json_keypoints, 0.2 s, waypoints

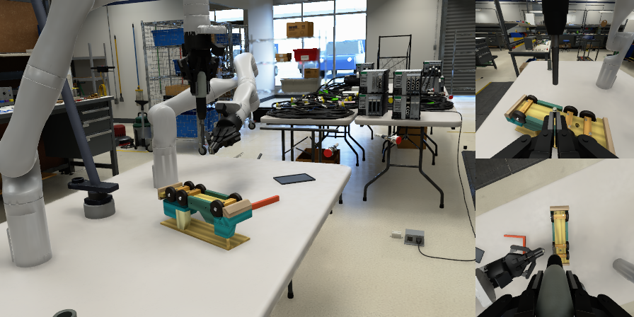R 410 11 427, -1 0 -100, -38 -93 0, 35. L 410 78 236, -1 -92 -40, -100 1 1, 2. Camera 989 -1062 509, -39 89 -24, 92 39 -4
{"right": {"points": [412.0, 10.2, 546.7, 420.6, 35.8, 426.6, 400.0, -14.8, 426.8]}, "left": {"points": [411.8, 187.5, 283.8, 399.5, 77.6, 235.8, 421.2, 77.4, 235.6]}}

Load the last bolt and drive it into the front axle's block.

{"right": {"points": [412.7, 8.2, 534.7, 419.5, 29.7, 414.7, 402.7, -12.5, 414.7]}, "left": {"points": [409.1, 146.1, 270.3, 398.8, 35.5, 223.8, 418.8, 35.4, 223.7]}}
